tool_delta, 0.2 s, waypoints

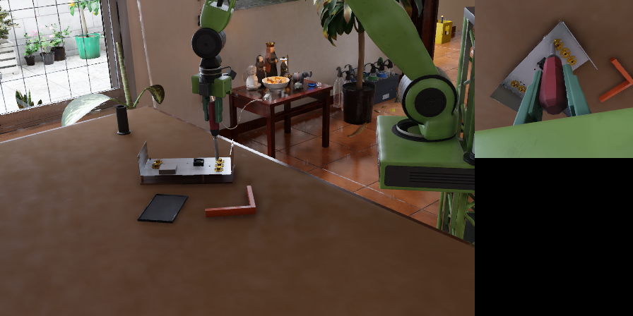R -94 563 1607, -1 100 1, 86 1 -51, 28. Base. Camera 725, -2 39 92, 100 4 0

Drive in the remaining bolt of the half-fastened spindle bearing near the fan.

R499501502498499500472 B500500500
